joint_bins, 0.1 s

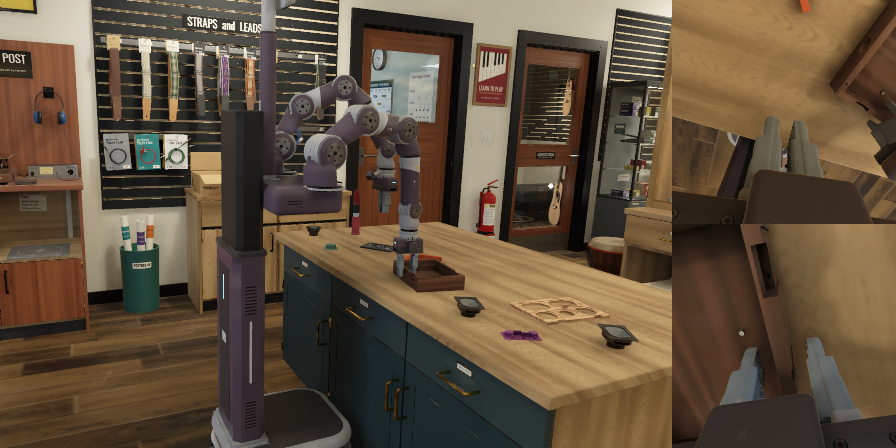R joints -6 52 35 88 -3 5 110, 404 -153 36, 0 0 -100, -98 20 0, 38. L joints -21 27 25 97 0 31 30, 421 49 226, 0 0 -100, 15 -99 0, 10. Torso joints 792. Base. Camera -617 -1671 554, 43 88 -19, 90 -43 3

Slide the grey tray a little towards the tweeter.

128 119 128 135 129 131 127 102 134 131 129 127 128 124 141 24 128 128 128 128
